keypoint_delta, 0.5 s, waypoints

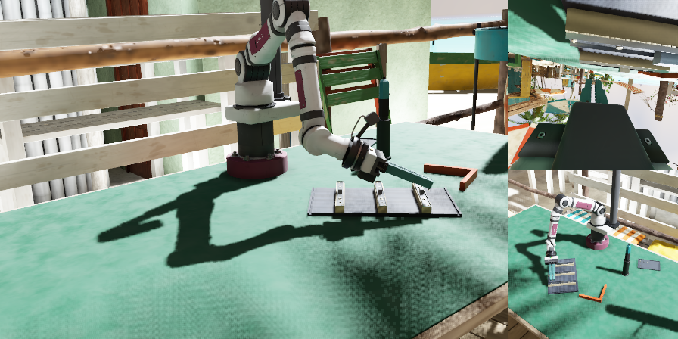R 337 330 1051, 91 39 -14, 14 2 99, 6. Camera 396, -1 26 96, 100 5 0

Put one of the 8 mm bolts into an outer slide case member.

R490521495500498499500498487
